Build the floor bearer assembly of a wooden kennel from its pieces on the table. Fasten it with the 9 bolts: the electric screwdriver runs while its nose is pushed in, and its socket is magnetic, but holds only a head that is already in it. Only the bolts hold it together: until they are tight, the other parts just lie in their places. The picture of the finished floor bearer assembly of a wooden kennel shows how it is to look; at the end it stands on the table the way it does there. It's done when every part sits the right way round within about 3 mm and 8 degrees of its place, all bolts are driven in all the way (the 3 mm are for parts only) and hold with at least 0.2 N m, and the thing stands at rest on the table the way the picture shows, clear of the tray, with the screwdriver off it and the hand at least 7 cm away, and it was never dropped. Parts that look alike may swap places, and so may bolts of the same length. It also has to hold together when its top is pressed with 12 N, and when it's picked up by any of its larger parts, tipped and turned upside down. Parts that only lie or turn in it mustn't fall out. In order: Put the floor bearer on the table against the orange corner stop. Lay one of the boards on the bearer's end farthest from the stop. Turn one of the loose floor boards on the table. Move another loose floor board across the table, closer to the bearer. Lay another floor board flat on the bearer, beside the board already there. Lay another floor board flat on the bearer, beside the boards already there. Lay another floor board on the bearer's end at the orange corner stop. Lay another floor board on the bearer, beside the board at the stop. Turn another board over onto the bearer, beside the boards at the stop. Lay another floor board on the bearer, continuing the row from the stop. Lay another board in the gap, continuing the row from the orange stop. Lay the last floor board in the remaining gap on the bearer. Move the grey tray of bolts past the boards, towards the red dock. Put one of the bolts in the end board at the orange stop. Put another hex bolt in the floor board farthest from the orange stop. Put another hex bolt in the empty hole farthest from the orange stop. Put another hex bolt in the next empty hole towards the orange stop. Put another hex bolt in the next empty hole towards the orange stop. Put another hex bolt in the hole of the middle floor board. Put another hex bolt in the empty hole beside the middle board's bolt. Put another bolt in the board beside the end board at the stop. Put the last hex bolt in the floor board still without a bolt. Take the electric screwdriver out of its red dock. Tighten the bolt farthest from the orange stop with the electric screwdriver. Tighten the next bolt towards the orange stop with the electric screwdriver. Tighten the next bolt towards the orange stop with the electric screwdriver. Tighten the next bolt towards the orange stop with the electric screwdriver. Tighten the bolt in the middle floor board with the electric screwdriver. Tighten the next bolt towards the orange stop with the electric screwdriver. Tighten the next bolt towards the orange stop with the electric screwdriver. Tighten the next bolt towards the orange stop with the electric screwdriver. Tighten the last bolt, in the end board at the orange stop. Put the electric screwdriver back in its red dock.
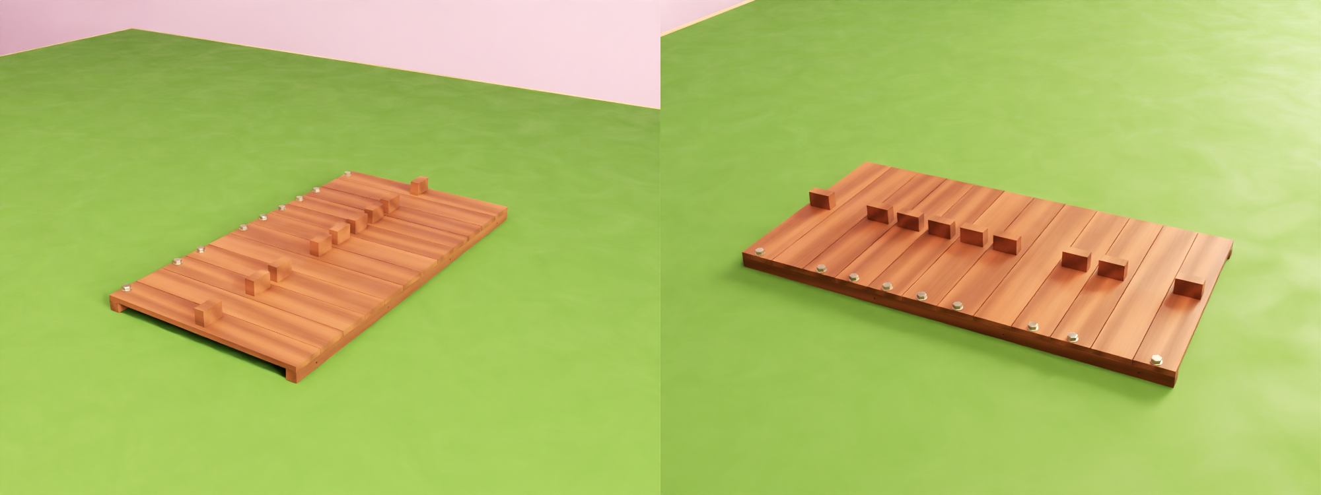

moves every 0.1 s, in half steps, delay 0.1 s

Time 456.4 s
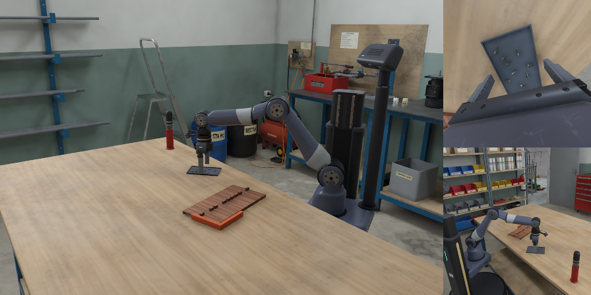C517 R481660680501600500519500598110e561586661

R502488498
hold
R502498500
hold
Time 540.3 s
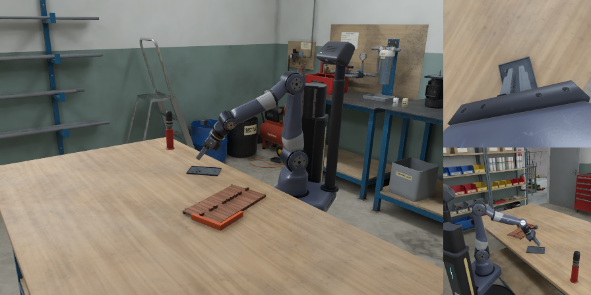C517 R473651684441580511518499598011e580564695

R496516500
R494522500
R494526502
R494526502
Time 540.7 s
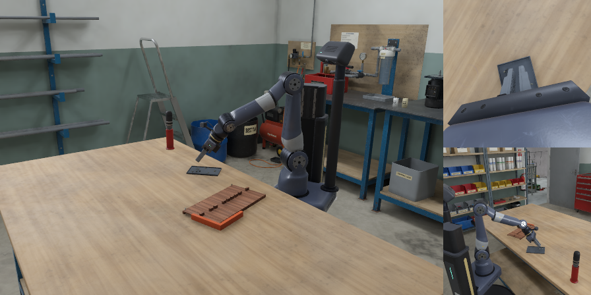C517 R472655684441580511518499598011e577564694

R496524502498500500500
R498520502
R498516502
R498510500
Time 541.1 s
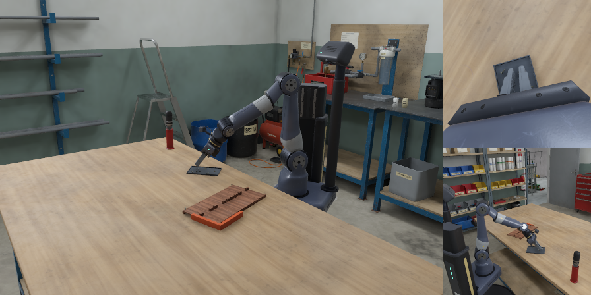C517 R471660685441580511518500598011e573565694

R500508500
R500506500
R500506500
R500506500
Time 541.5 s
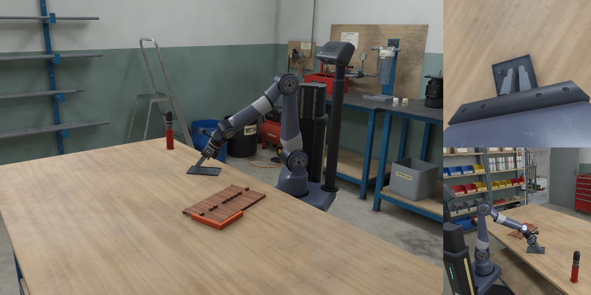C517 R471662685441580511518500598011e572565693

R500506500
R502504500
R502502500
hold
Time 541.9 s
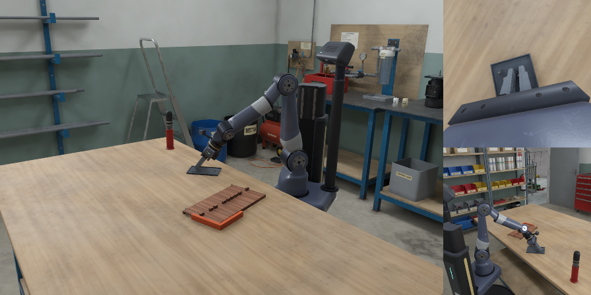C517 R471663685441580511518500598011e572565693

R502502500500500500497
hold
R500500500500500500497
hold
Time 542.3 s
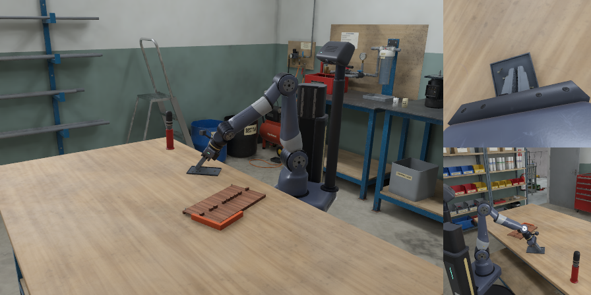C517 R471663684441580511518500598006e572565693

hold
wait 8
R500488500
R502468498
R507452488495510492500
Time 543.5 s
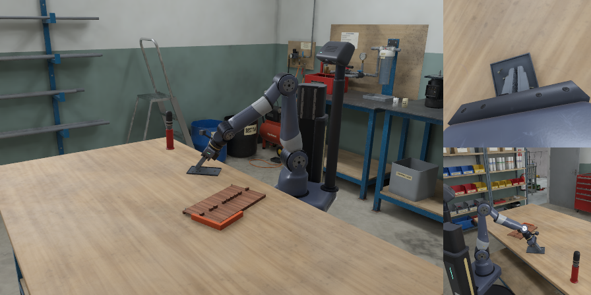C517 R471661684441580511518500598006e574565694

R514446471489522481500
R525456448482530469500
R535472422477532461500
R540486409473532456500
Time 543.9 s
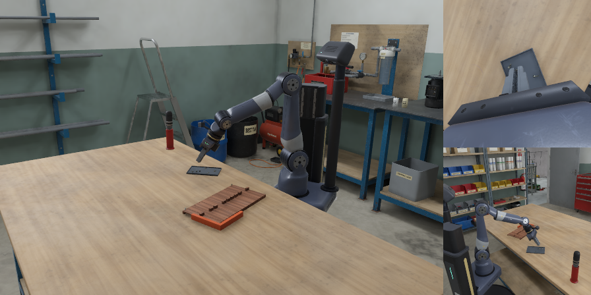C517 R475651676457590511535505593006e574565692

R542498407471530450500
R542504411471526448500
R540504411468522446500
R538502411466516444500
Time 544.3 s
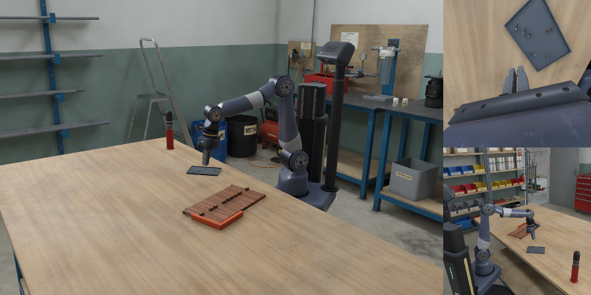C517 R485650656494600496557507582006e562568687

R540498407464510442500
R542498405464504444500
R544502405464500446500
R539514419469496454500
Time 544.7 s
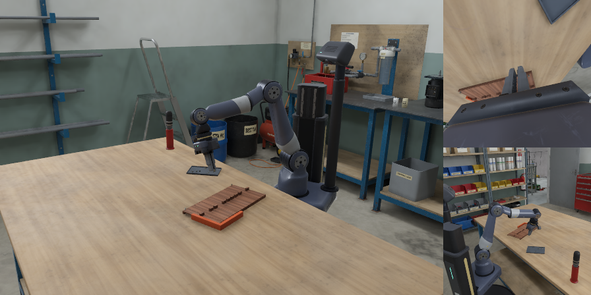C517 R493650635533590471563502577006e548574681

R528528440476496466500
R516536463484496477500
R507538484
R502526496
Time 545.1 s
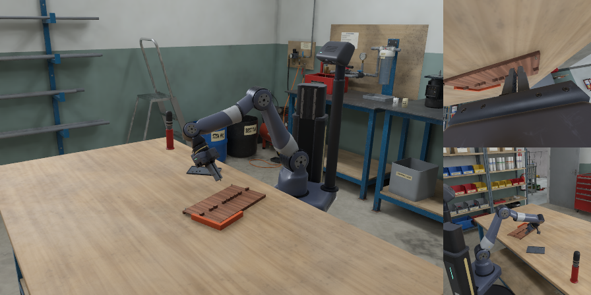C517 R498656624553574460561499579006e539580677

R500510500498502500500
hold
R500498502500500500500
hold
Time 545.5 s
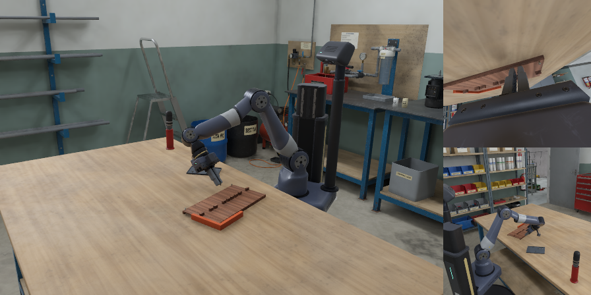C517 R498658623553574459561500579006e539581677

hold
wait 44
R502500500
R506502498
R510504495
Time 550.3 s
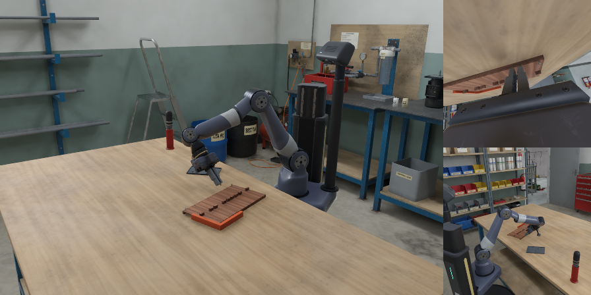C517 R499658623553574459561499579006e539581677

R512506493
R510504493
R508504495
R508506495
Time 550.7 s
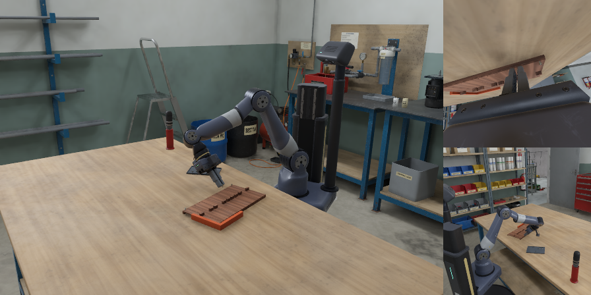C517 R501660622553574459561500579006e540580676

R508506495
R506504496500500502500
R504502498
hold
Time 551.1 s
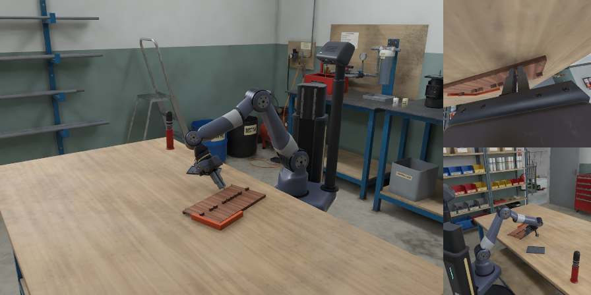C517 R502661621553575459561500579006e540580676

R500500500
hold
R500500502
R502500502
hold
R502500500
R500500502
